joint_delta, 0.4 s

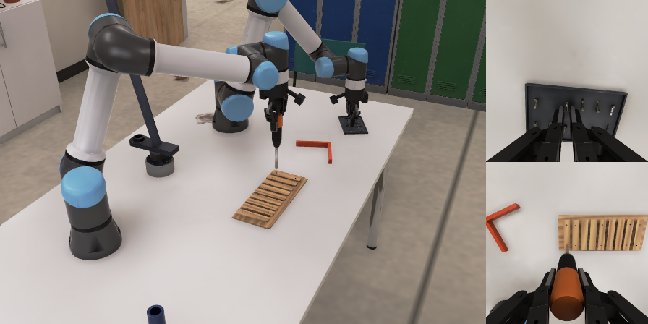R joints 47 21 85 107 90 48, 392 134 216, 2 2 -100, -2 -100 -2, 33. L joints -39 17 123 140 90 -5, 516 613 30, 0 1 -100, -55 83 1, 8. Camera 1014 -1300 1013, -40 76 -52, 89 45 -2

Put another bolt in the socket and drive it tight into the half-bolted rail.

R500500499499500500481 L502498506505500502501
